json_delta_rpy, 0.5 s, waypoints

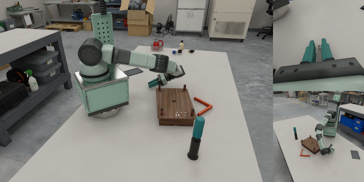R -91 382 25, -41 -79 -45, -89 46 1, 20. Camera 920 -245 697, -76 39 -52, 46 89 -2

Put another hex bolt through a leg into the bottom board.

{"arm": {"position": {"x": 0.5, "y": 1.1, "z": -4.5}, "rotation": {"roll": -4.9, "pitch": 2.0, "yaw": 0.1}}}
